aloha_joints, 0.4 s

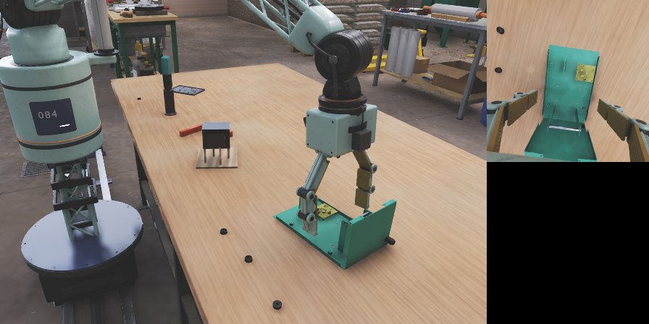R joints -33 71 50 -2 53 21, 950 577 52, 10 3 -99, -23 97 0, 152. Torso joints 155. Base. Camera 1501 128 538, -82 34 -46, 38 92 0
[-0.571, 1.237, 0.880, -0.043, 0.929, 0.363, 0.86, 0.155, 0.000, 0.000, 0.000]

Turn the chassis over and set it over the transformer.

[-0.569, 1.270, 0.864, -0.043, 0.911, 0.363, 0.86, 0.155, 0.000, 0.000, 0.000]
